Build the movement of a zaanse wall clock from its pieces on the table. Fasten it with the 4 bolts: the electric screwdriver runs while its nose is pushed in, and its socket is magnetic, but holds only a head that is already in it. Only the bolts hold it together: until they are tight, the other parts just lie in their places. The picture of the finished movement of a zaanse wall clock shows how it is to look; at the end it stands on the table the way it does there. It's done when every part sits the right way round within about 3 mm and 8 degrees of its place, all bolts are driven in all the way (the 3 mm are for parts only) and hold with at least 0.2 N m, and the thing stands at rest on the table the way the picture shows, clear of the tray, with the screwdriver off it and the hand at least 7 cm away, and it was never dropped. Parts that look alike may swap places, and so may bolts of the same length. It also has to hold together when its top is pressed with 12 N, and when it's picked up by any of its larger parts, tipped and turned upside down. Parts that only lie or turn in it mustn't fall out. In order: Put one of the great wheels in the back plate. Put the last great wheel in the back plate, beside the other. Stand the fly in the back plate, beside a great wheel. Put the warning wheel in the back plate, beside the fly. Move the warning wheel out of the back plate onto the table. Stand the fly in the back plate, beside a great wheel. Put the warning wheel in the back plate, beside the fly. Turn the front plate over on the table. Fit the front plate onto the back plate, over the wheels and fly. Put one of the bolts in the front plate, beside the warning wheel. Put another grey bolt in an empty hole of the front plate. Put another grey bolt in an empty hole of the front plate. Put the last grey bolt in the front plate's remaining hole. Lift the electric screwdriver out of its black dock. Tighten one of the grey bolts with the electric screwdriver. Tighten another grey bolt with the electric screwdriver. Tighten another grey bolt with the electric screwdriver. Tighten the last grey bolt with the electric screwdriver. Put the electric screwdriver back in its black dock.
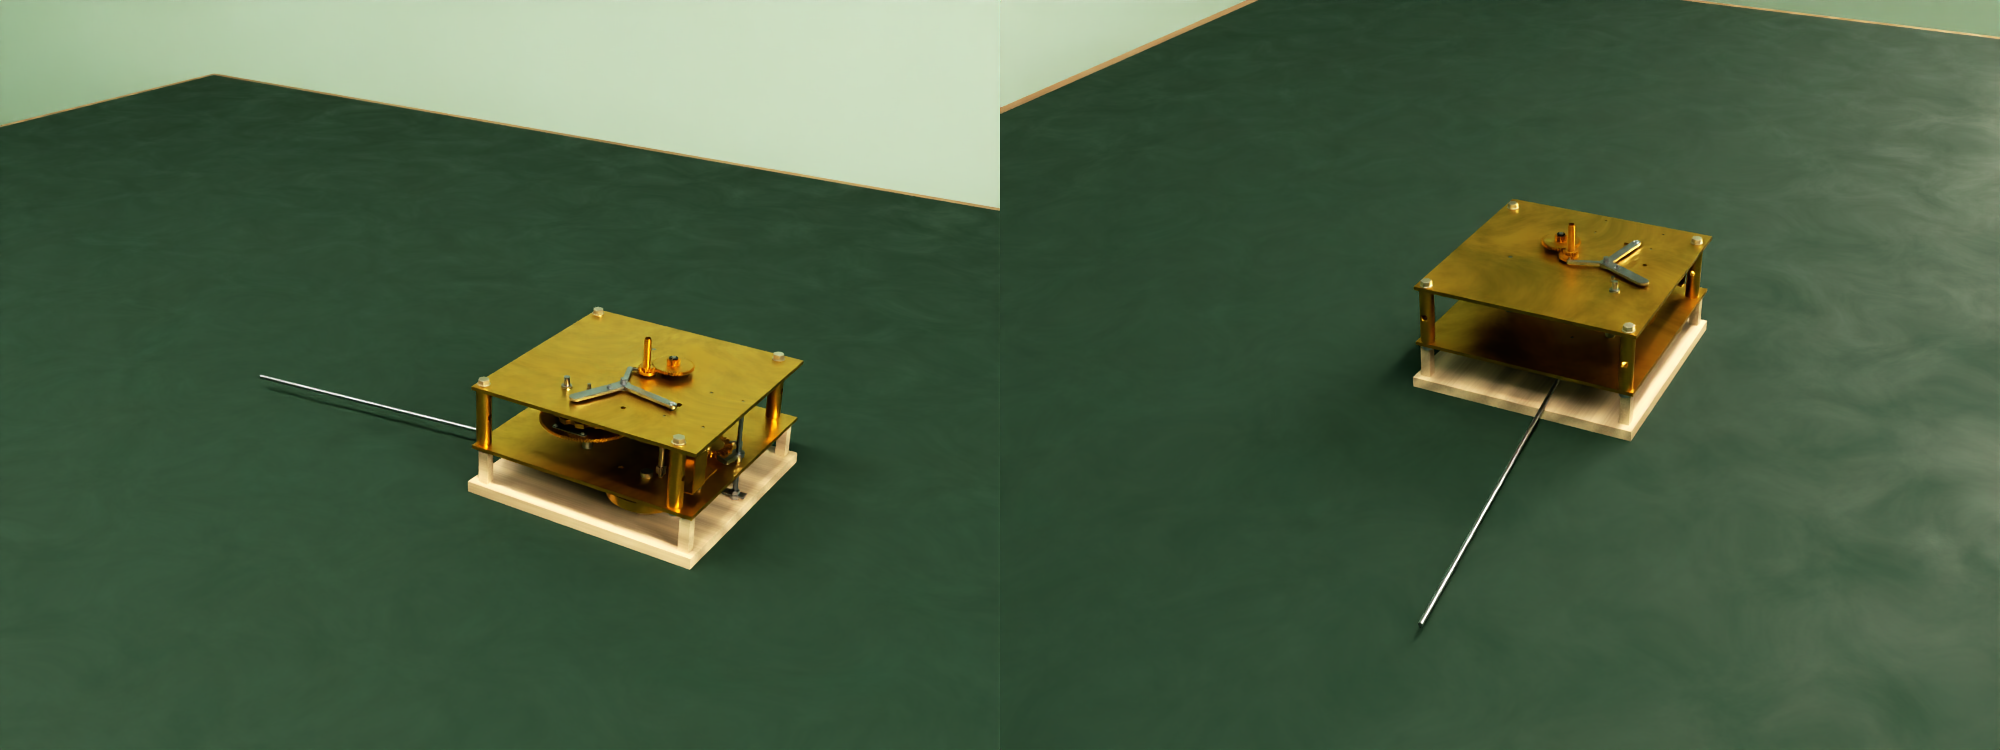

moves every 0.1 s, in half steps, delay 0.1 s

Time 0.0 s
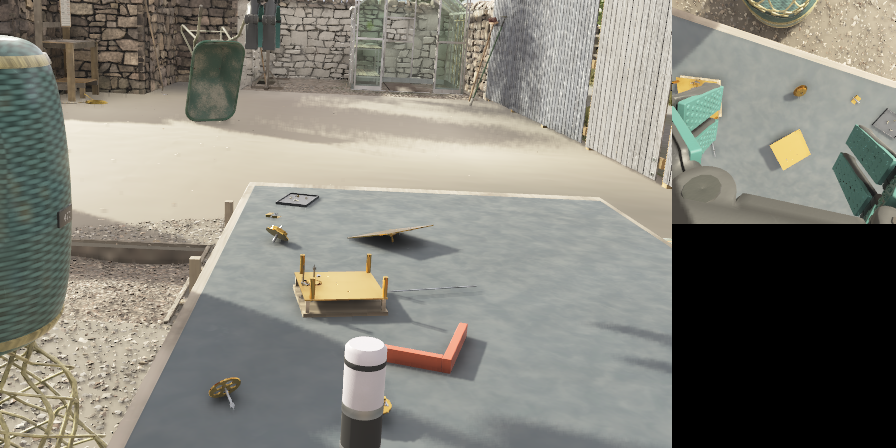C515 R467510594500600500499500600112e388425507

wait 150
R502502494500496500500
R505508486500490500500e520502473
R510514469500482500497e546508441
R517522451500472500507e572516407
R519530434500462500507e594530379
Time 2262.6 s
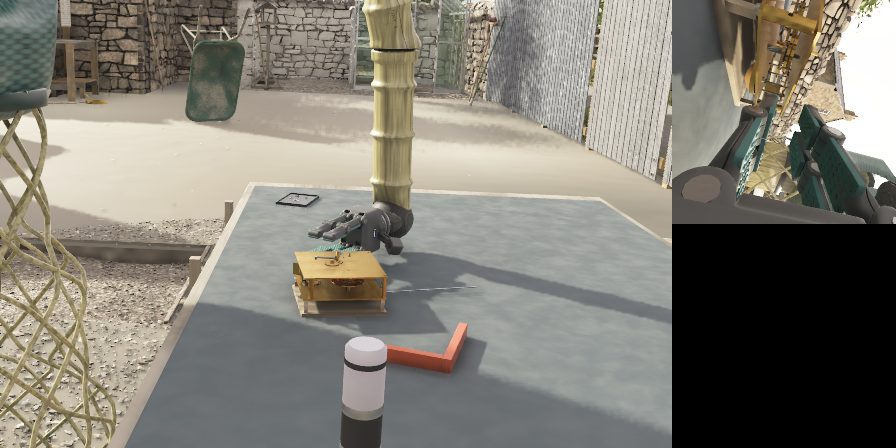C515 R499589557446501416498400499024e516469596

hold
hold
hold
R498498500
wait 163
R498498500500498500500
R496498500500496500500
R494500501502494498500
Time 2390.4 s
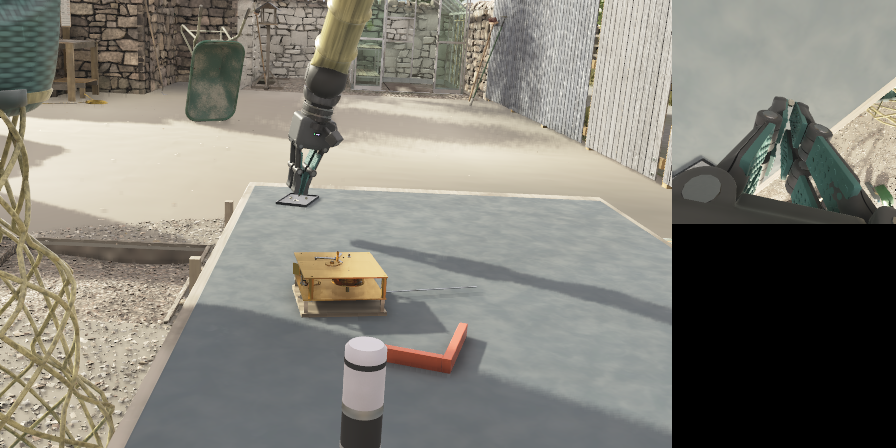C515 R483580633479598506411484457006e515428558

R504488401475506489500
R504488401475508489500
R506488403477506488500e481456514
R506490403477506488500
R506490403476506486500e480464520
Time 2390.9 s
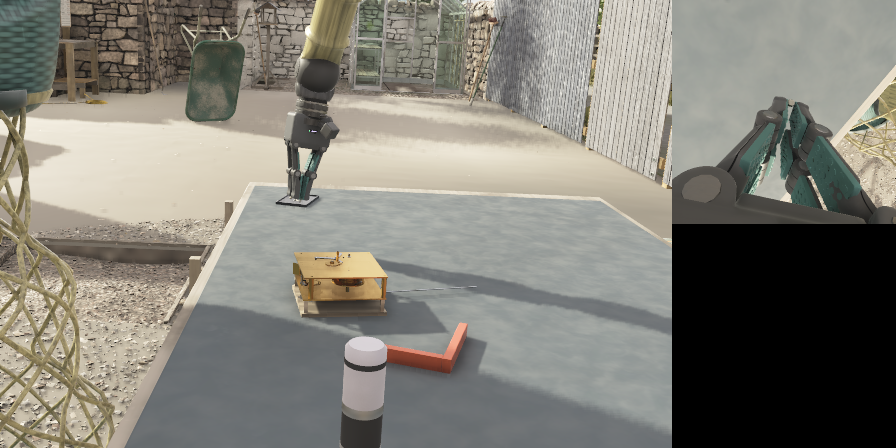C515 R485577605489599487407485467006e510413560

R506488403474506487500
R506486403476506486500
R504488401476506486500e479476528
R504490401476506486500
R504494405478506486500
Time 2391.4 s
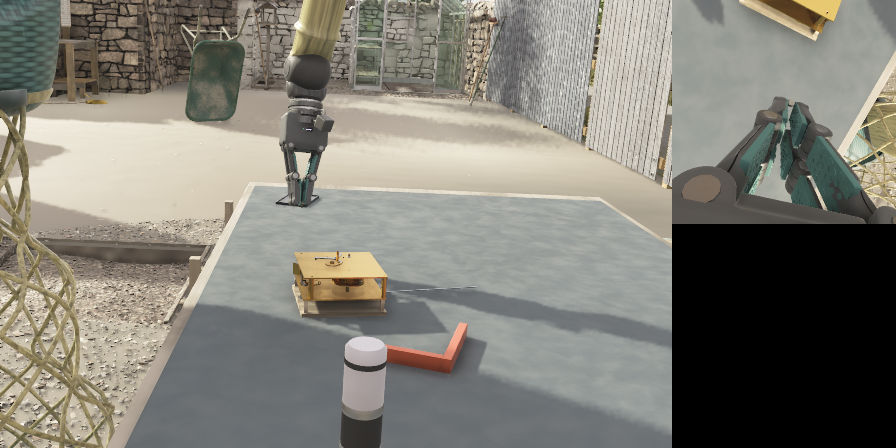C515 R486574578500594467403491476006e504405566

R505498413478506486500e487502533
R504506425481506488500
R504514441485504490500
R502524460491502493500
R500532480496500496500
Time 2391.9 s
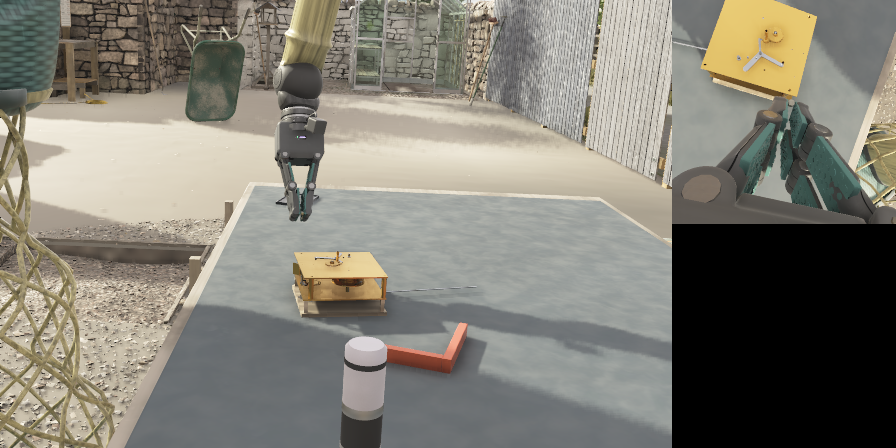C515 R488575556508587451402499482006e502406574

R499536492e508540515
R500532500
R500526500
R500518500
R498510500
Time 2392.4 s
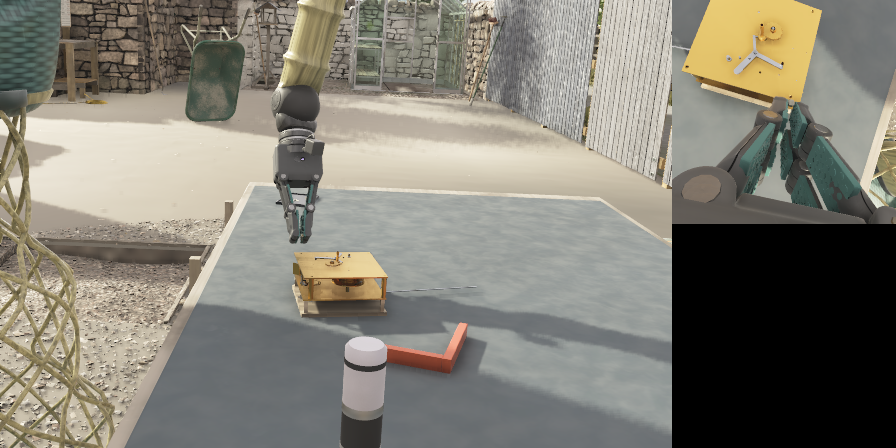C515 R488583553509586449402500482006e503415578

hold
R500500500
hold
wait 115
R500500498
R500502496
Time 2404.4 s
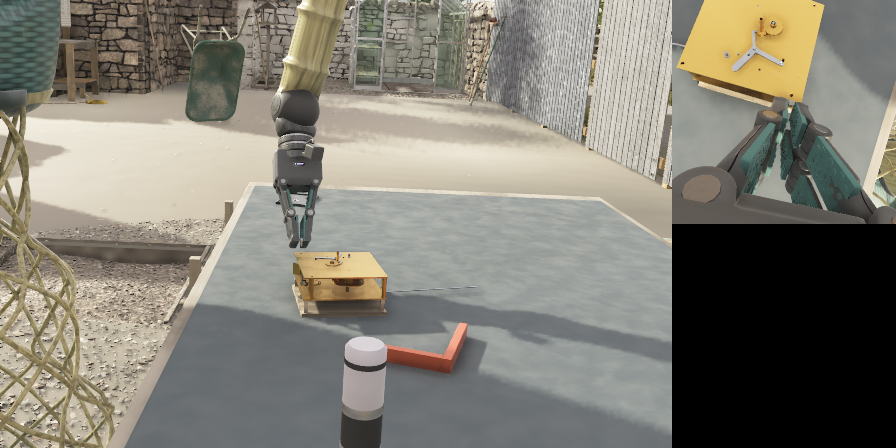C515 R488585553509586450402500482006e503417579

R501502494502500500500
R503504492504500502500
R503504490506500501500
R505504489506500499500
R503502492504500500500
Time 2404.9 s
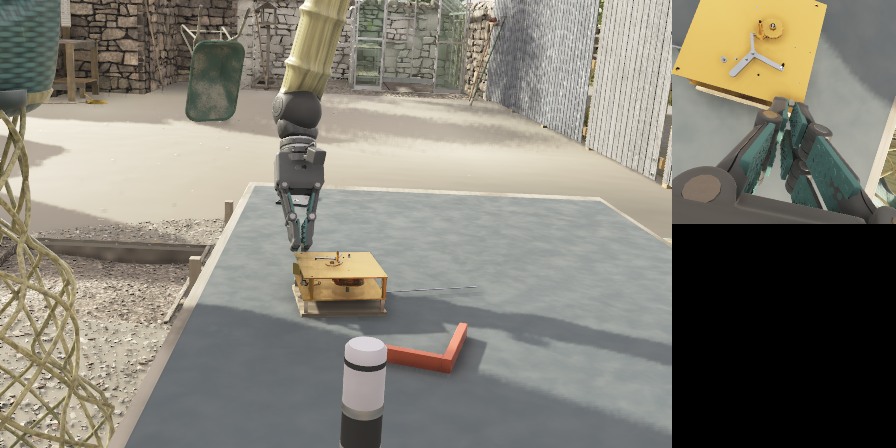C515 R489586551509588452402500482006e504417577

R501500494
hold
hold
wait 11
R500502500
hold
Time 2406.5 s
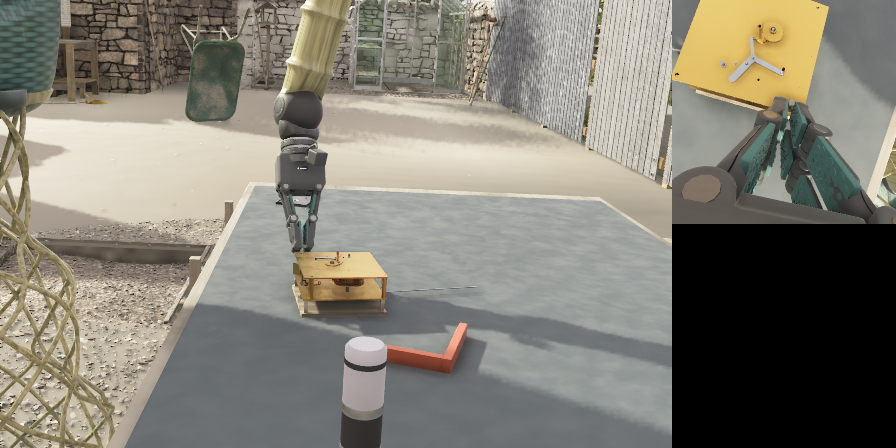C515 R489586549509588454402500482006e505417575

R500502500
hold
R498502500e505502491
R498502500
R500504500
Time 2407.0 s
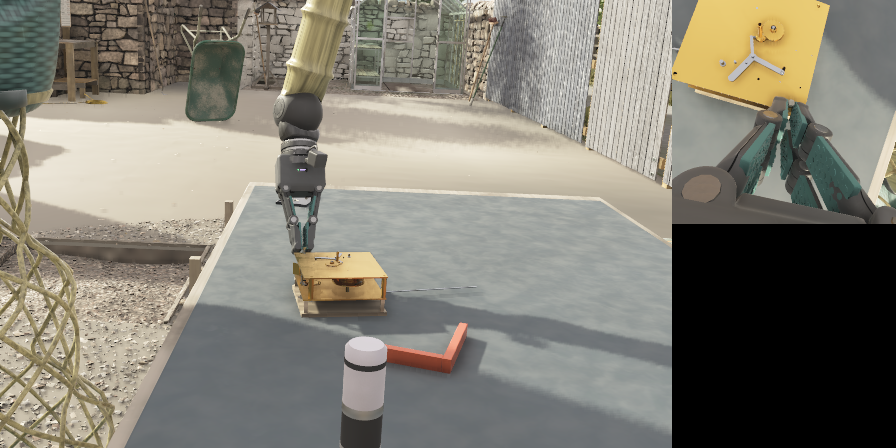C515 R489587549509588453402500482006e506418574

R500500500
hold
R500500500
hold
hold
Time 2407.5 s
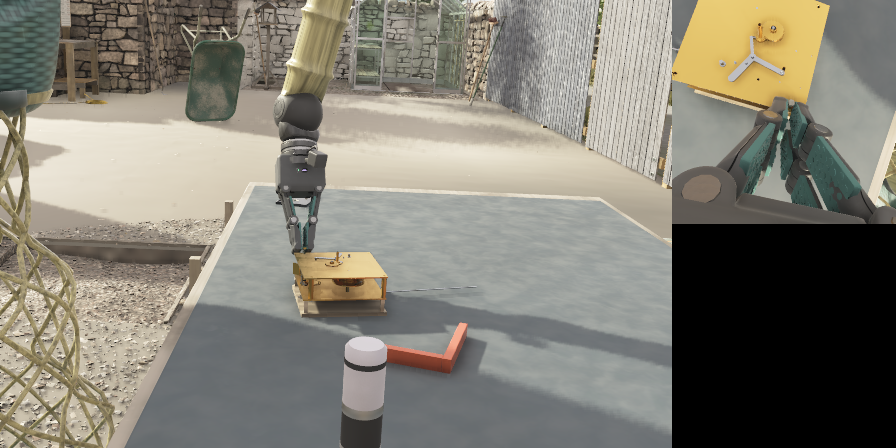C515 R489587549509588453402500482006e506418574

hold
hold
hold
hold
hold
hold
hold
hold
hold
hold
R500502500
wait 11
R498502500502500502500
R494498501502502502500
R492496499504504502500
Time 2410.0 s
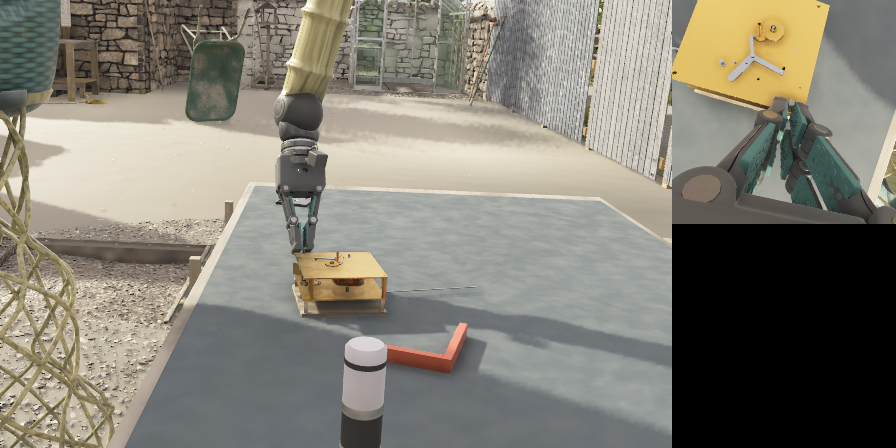C515 R489587549508588454402500482006e506418574

hold
R498498500
hold
hold
hold
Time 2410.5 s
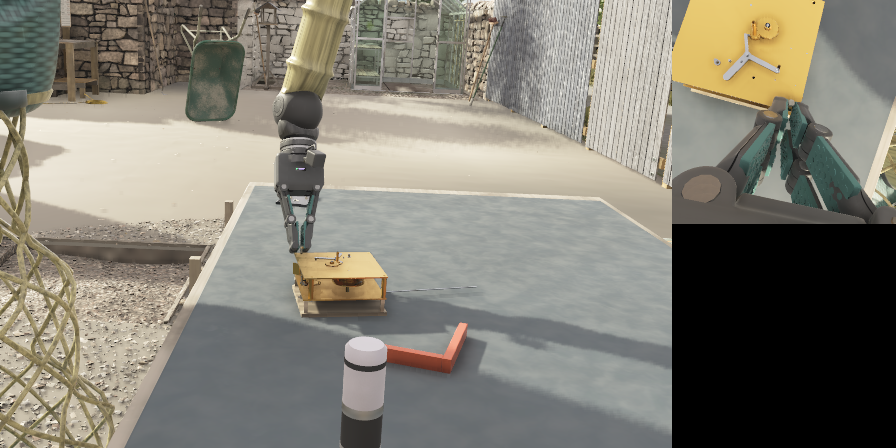C515 R488586549507589455401499484006e506417573

hold
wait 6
R498502500500498500500
R498504498500496498500
R498502498502496498500
hold
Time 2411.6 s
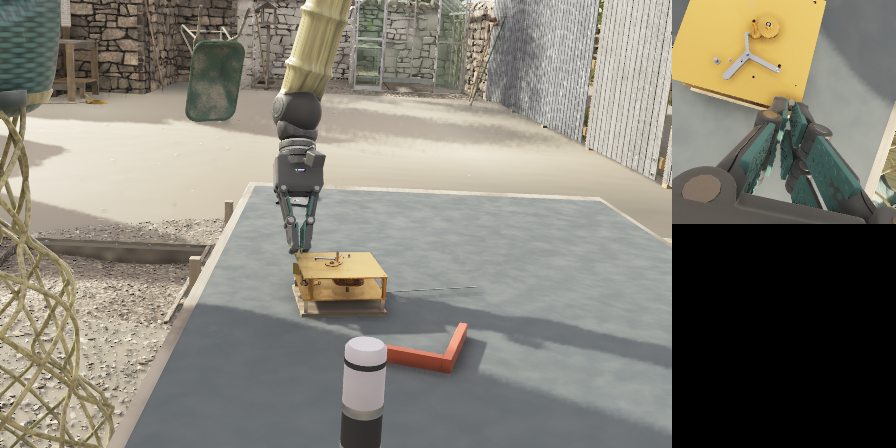C515 R488587549508589455402500482006e506417573

hold
hold
hold
hold
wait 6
R500500498498502502500
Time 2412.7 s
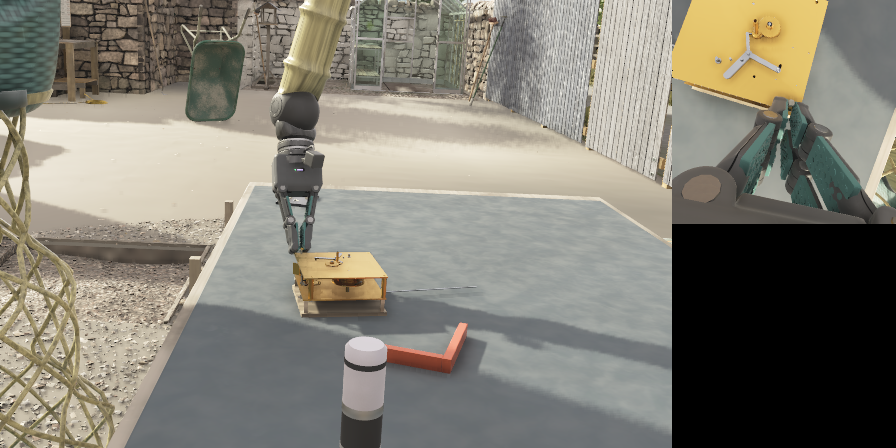C515 R488587549509589456402500481006e506417573

R500498498498506504500
hold
R500498500
hold
hold
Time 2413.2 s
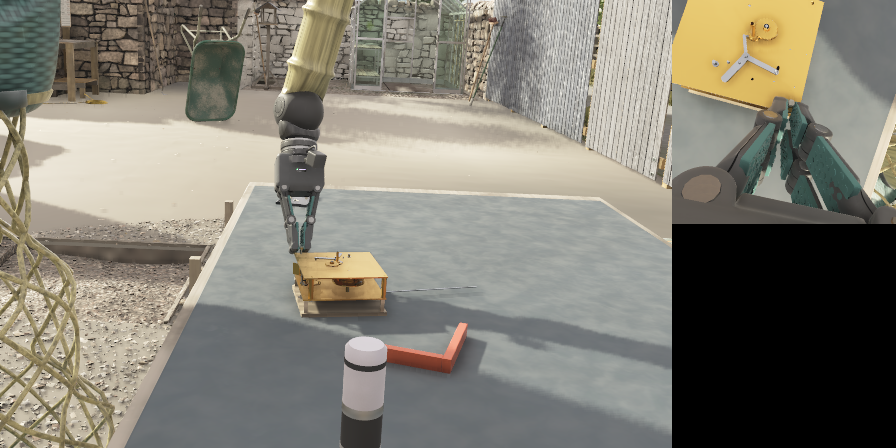C515 R488587549506589455401498484006e506417572

hold
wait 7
R500500500
R500502502498500498500
R500504502
hold
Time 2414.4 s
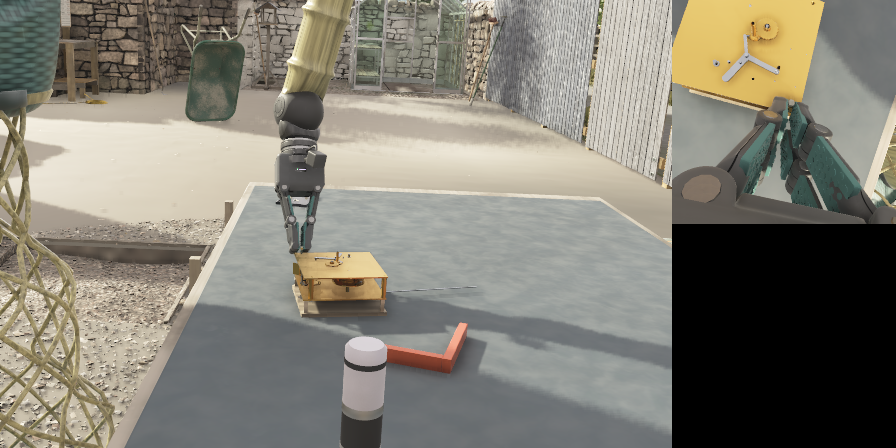C515 R488587549506589455401499484006e506417573

R500502500500500500500
hold
hold
hold
hold
hold
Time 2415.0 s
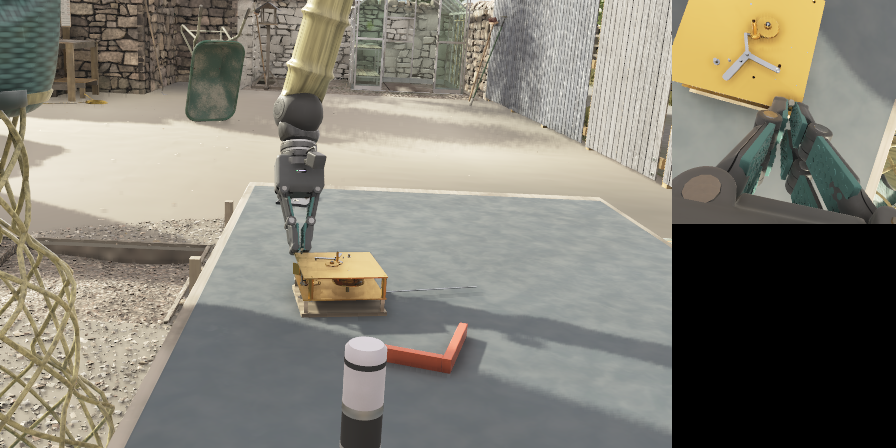C515 R488587549507589454401499484006e506418574

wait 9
R500500498502500498500
R502500498506498497500
hold
R500500500502500500500
hold
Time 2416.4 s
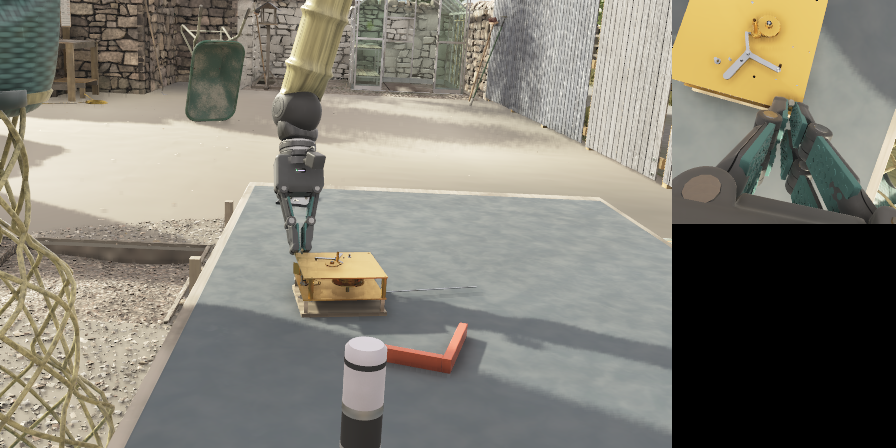C515 R489587549508590457401500483006e506417573

R500500500
hold
hold
hold
hold
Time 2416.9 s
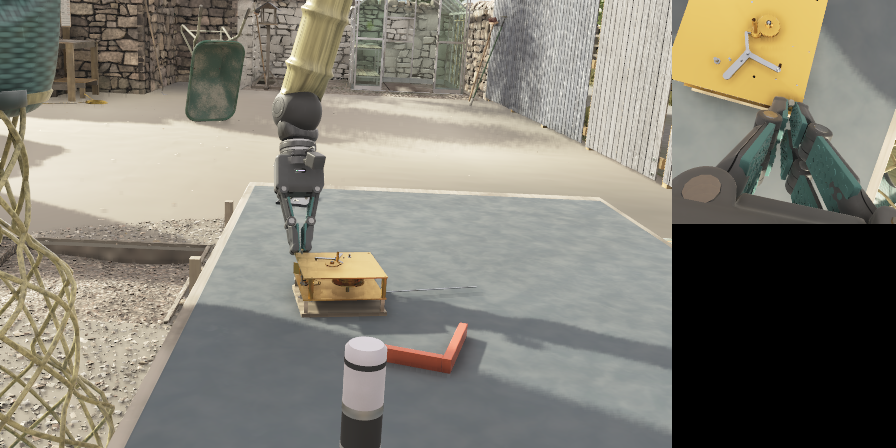C515 R489587549508590457401500483006e506417572

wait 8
R500500500500500500514
R500500500500500500506
hold
hold
hold
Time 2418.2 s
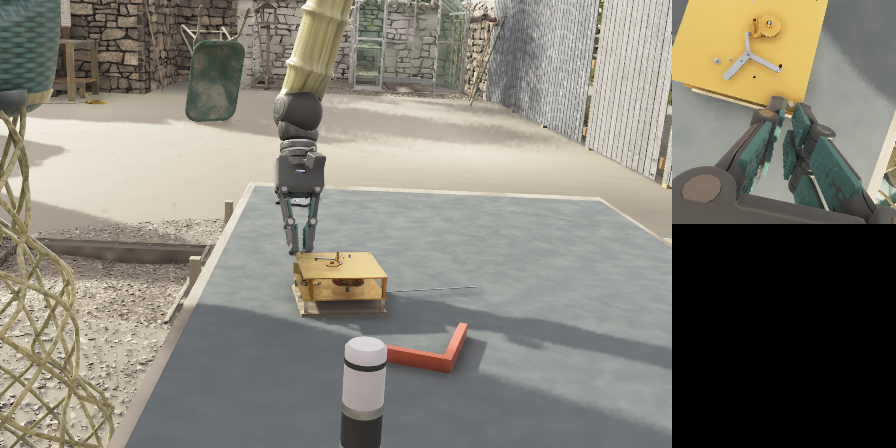C515 R489587549508590457401500483013e506417572

hold
hold
hold
hold
hold
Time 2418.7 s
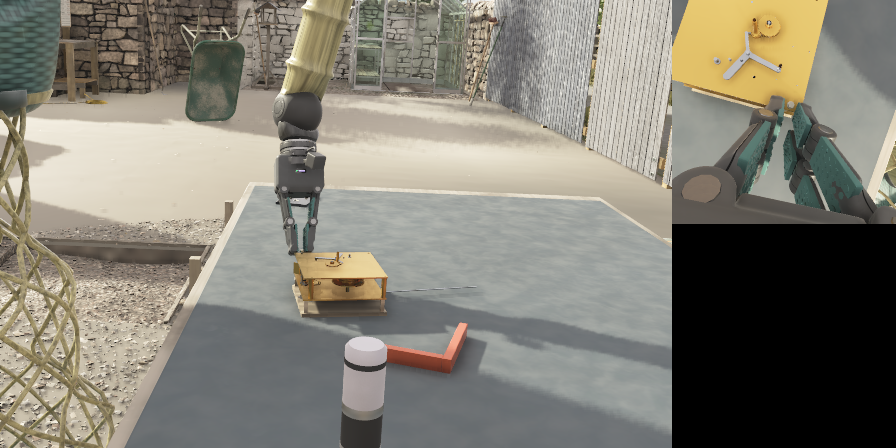C515 R489587549508590457401500483012e506417572

hold
hold
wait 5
R500498500
R500496502
R498490502
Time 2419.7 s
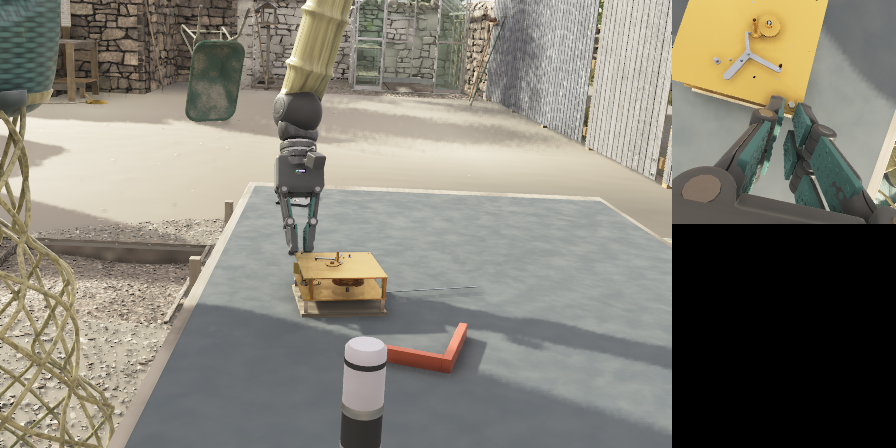C515 R489587549508590457401500483012e506417572

R498484502
R498478500
R498474498
R500476500
R500480500
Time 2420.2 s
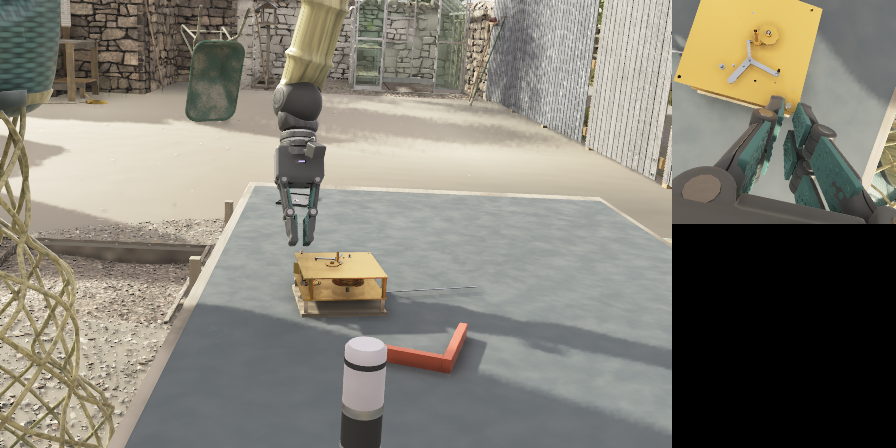C515 R489582549508590457401500483012e505412572

R500488500
hold
hold
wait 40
E503500
E520500
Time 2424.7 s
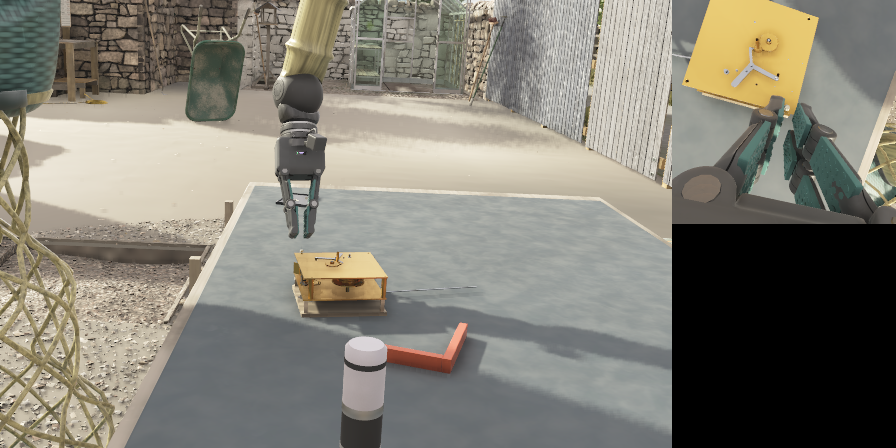C515 R489580549508590457401500483012e504409571

E549500
E582500
E611500
E629500
E632500
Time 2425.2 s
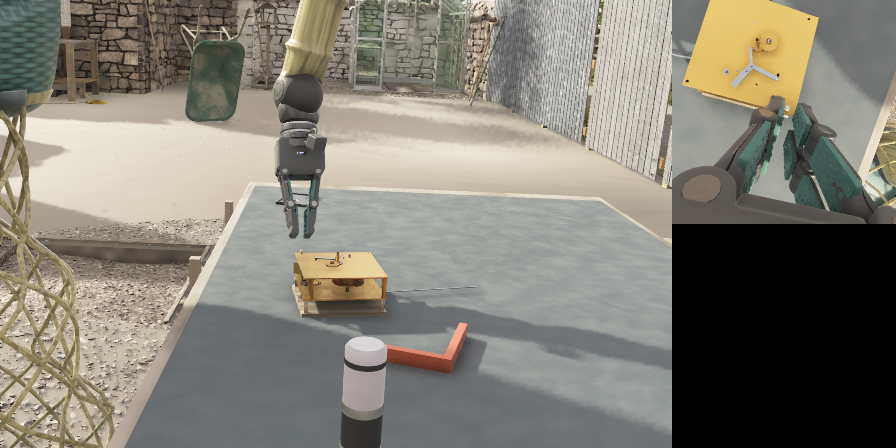C515 R489580549508590457401500483012e504409571

E619500
E593500
E558500
hold
hold
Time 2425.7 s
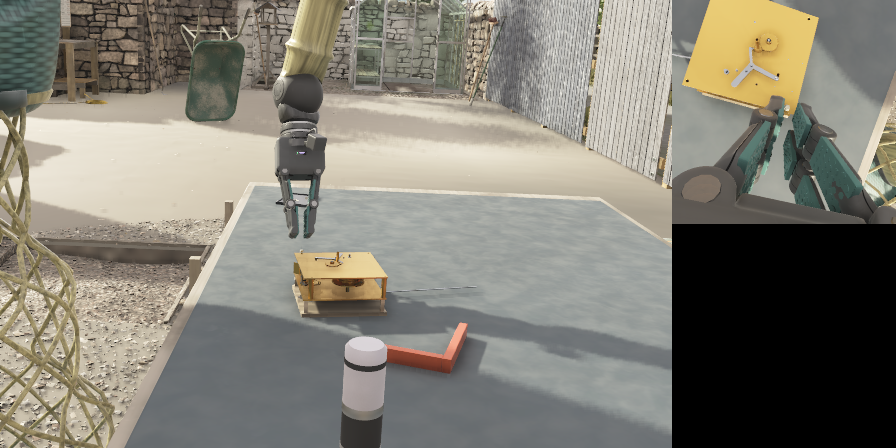C515 R489580549508590457401500483012e504409571

hold
hold
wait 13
R500496500
R500490500
R500482503501500499500
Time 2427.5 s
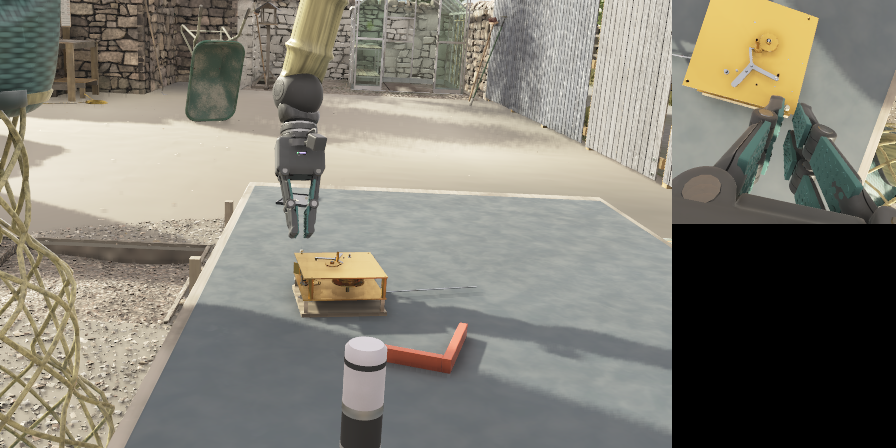C515 R489579549508590457401500483012e504408571

R498476507
R498476521503504494500
R495478539506508489500
R494484562511514485500e488484511
R495494580514518482500
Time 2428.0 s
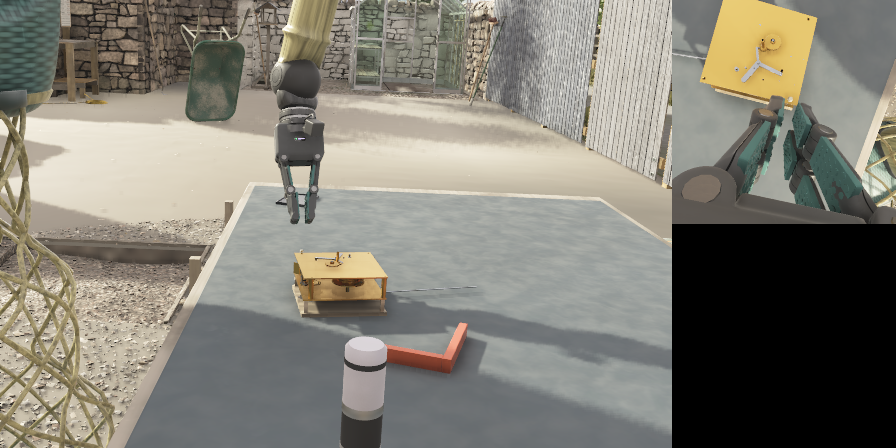C515 R489574554511591459401505486012e501403572

R496502590516520479500
R494506597518520478500e492510524
R493508599519520480500
R492510597521520481500
R493512599521522481500
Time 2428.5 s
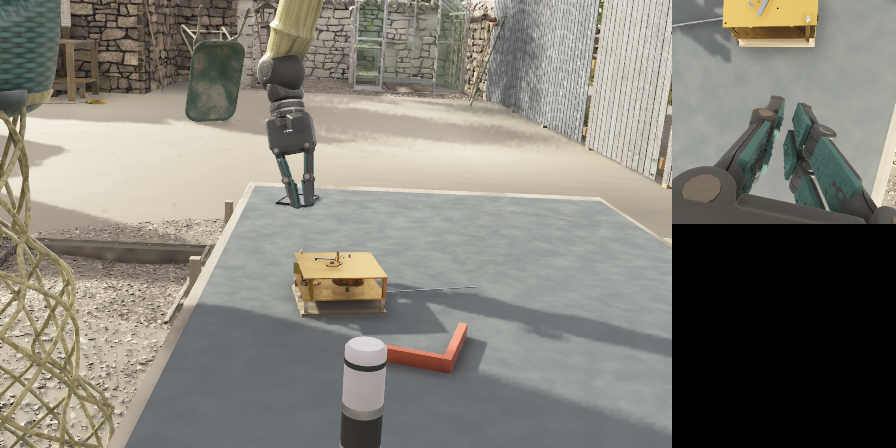C515 R487574579522593470403525507012e498404578

R494514600521522481500
R494516600523520481500e499534528
R493514599523520481500
R493514599525522483500
R491514600525520483500
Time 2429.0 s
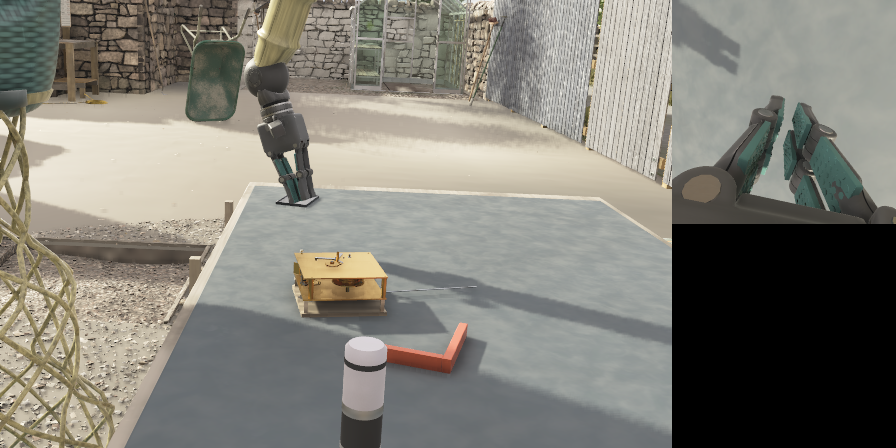C515 R485578607534593483413537533012e496412587

R493514599523520484500
R494514600525520485500e493542531
R494514600528520486500
R493514599528520486500
R493514599528518486500
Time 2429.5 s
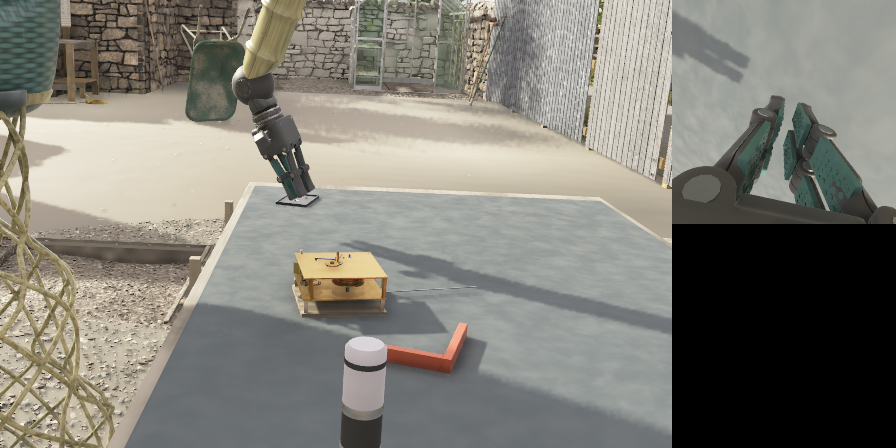C515 R484582634545589496428539558012e493422597

R493514599528518486500
R494514600529518487500
R494514600530518489500e483552535
R494516597529518490500
R493516599529518490500
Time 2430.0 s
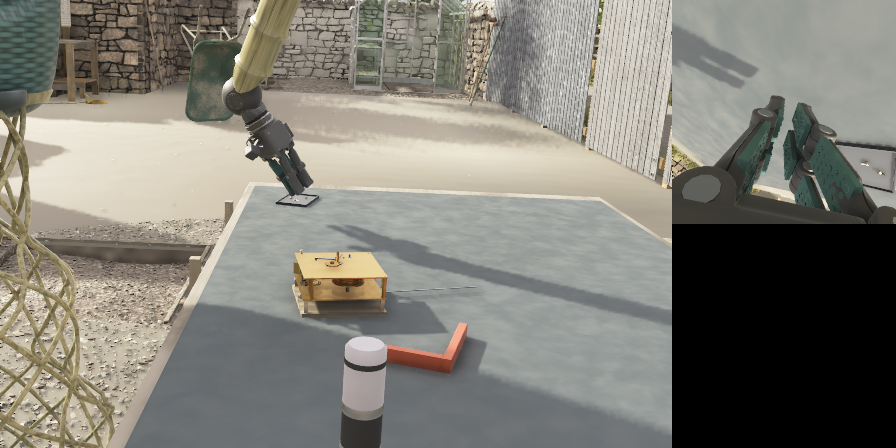C515 R482585662556582509446528579012e488435608

R493516599530516489500
R492512597532514490500
R493512587529514493500e476552527
R495510578524512494500
R498508557519508494500
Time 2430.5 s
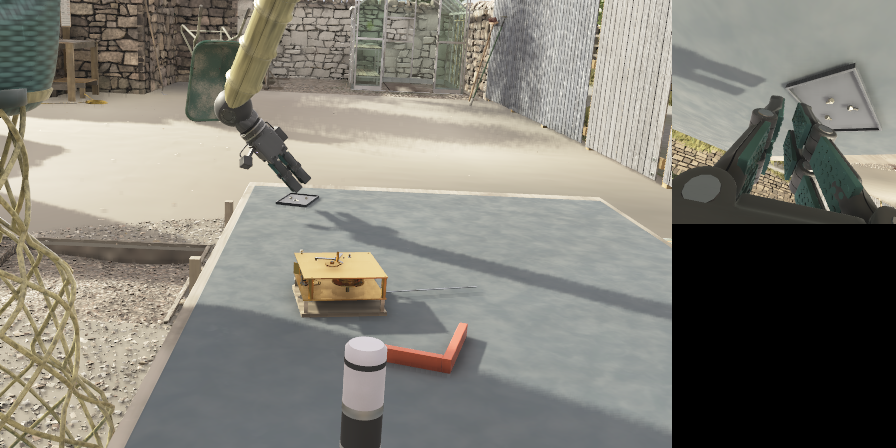C515 R480589689565573520462509592012e480449618

R497506535513504496500
R499504517509502498500
hold
hold
hold
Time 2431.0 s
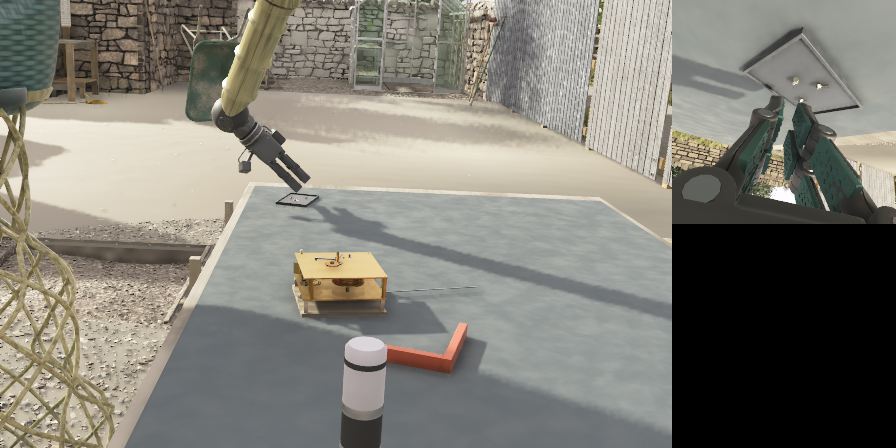C515 R479591698568569525467500594012e476455622

hold
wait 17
R500502500
R500506500500500500503
R497510500
R497514500500498500500
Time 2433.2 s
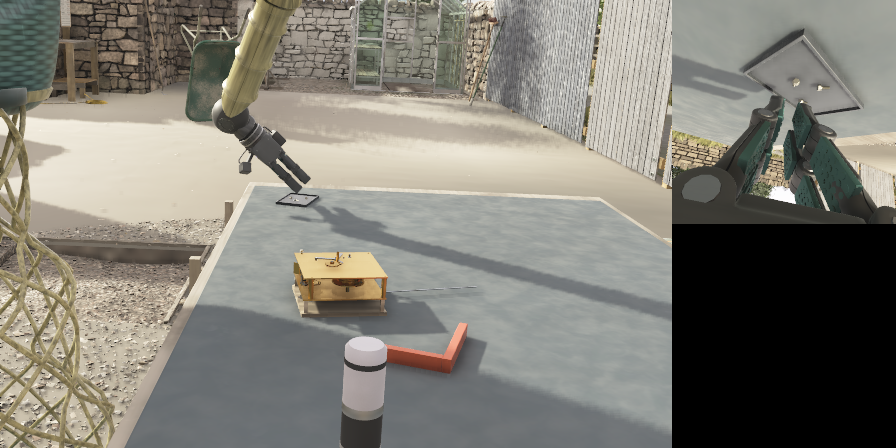C515 R479591698568569525466500594012e476455622

R500516500500498500495
R500516500
R500512500
R500506500
R500502500
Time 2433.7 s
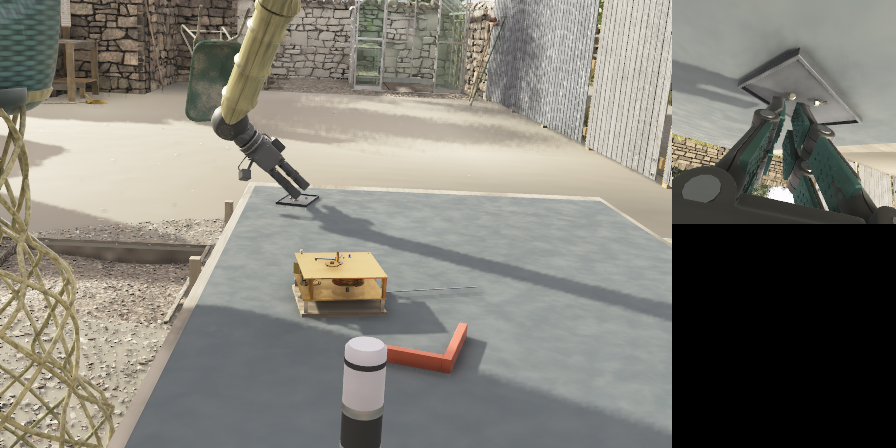C515 R479596698568569525465500594010e476458622

hold
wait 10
R499500499
R499502499
hold
R499504501
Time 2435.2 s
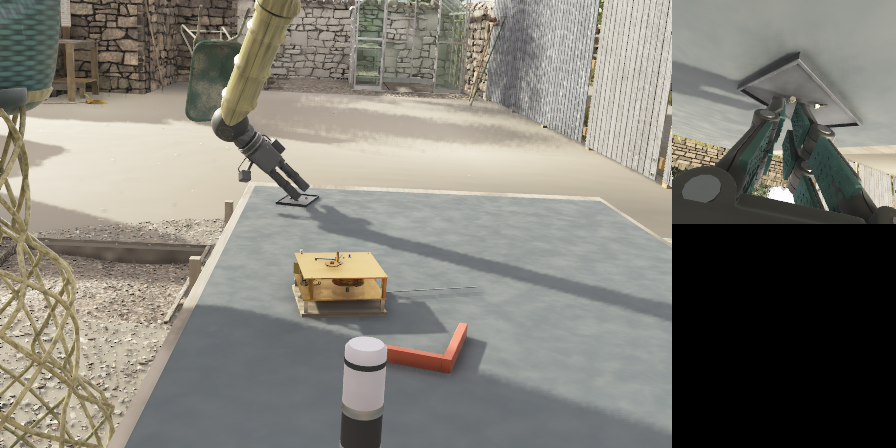C515 R479596698568569525465500594010e476459622

hold
R499502499
R500502500
R500502500
R500502500
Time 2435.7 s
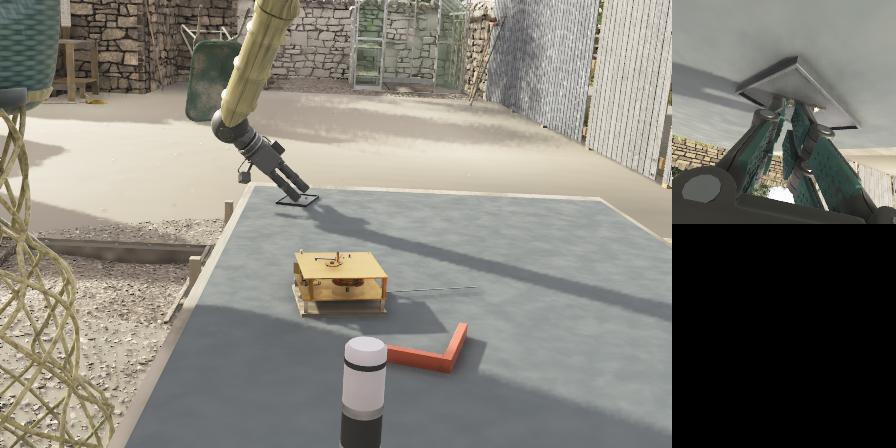C515 R479597698568569525465500594010e475460622

R499502499
hold
R500500500
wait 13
R501500499501500501500
R503500500
R503500500503500500500
hold
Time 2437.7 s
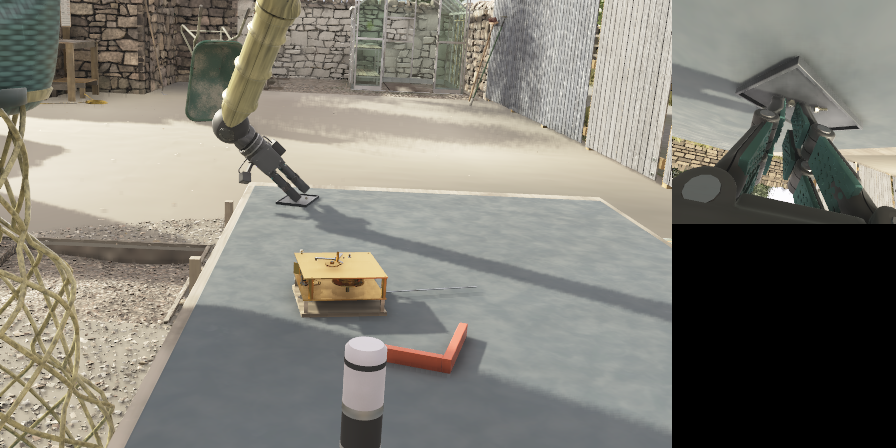C515 R479597698568569526465499594010e476460622

hold
hold
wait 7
R500500500500500500490
hold
hold
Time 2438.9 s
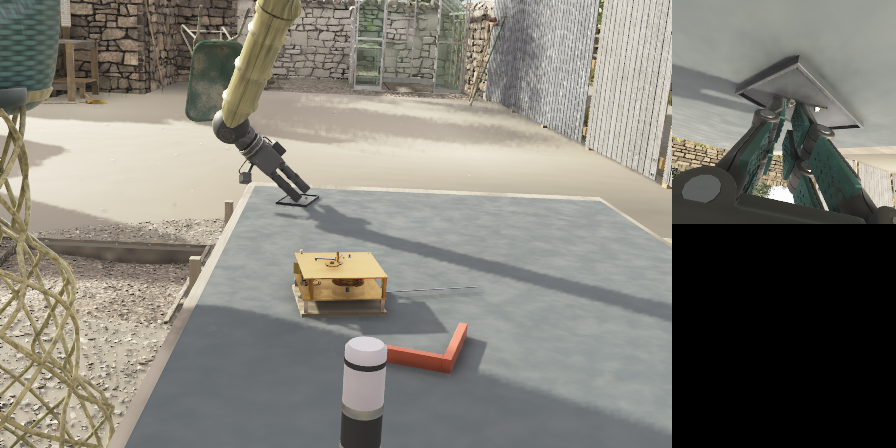C515 R480597698568569526466498594007e476460622

hold
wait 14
R500496500
R500490500
R500480500
R500472500
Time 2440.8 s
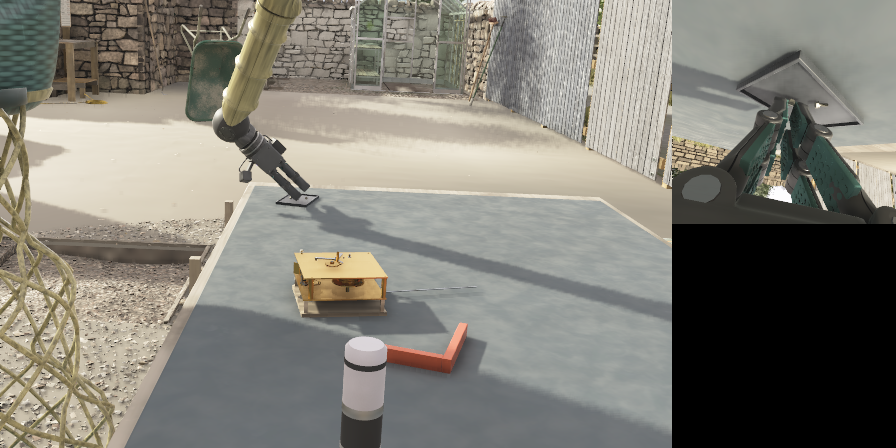C515 R480595698568569527465498594006e476457622

R499468501
R497468500
R500472500
R500482500
hold
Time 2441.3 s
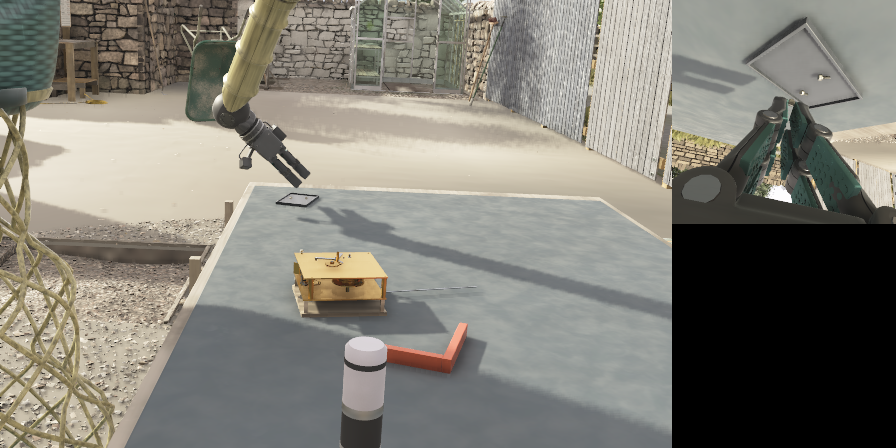C515 R479588698568569526465498594006e477452621

hold
hold
R500498500
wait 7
R500498500
R500490500
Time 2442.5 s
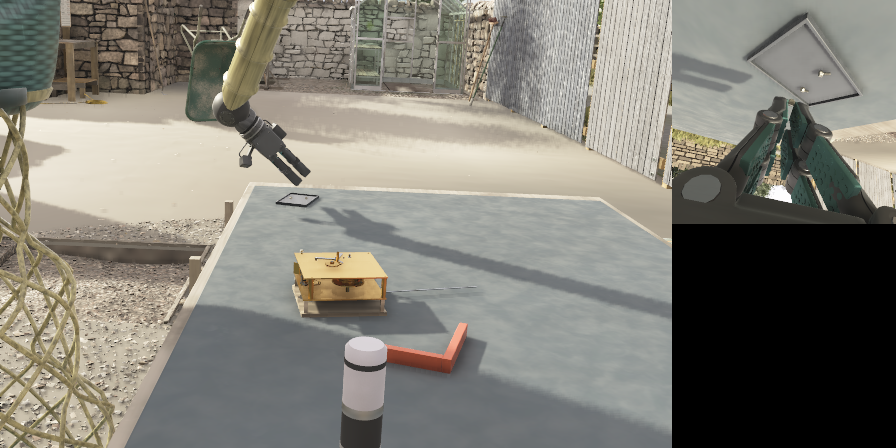C515 R480587698568569526465498594006e477451621

R500478500
R500468500
R499462499e509472489
R499466499
R500474500
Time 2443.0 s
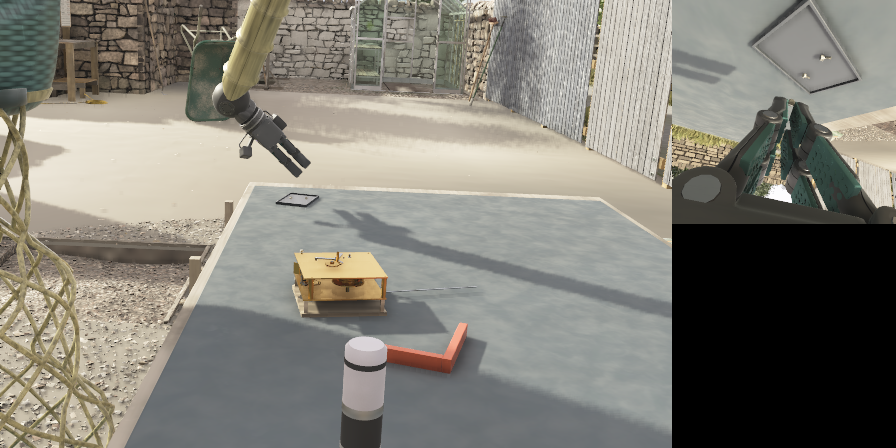C515 R479581698568569527465498594006e478445620

R500484503
hold
hold
hold
hold
hold
